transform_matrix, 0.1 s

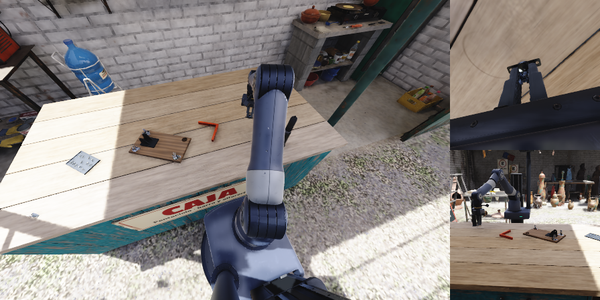R 608 -219 856, 0 0 -100, 52 85 0, 13. Base. Camera 9 130 1469, 54 -18 -82, -31 -95 0
matrix: -0.854 0.520 0.003 0.608 0.520 0.854 0.002 -0.219 -0.002 0.003 -1.000 0.856; gripper: 0.013
base: 0.000 0.000 0.000

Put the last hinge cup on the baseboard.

matrix: -0.854 0.521 0.004 0.608 0.521 0.854 0.000 -0.219 -0.004 0.003 -1.000 0.856; gripper: 0.000
base: 0.001 0.061 0.001
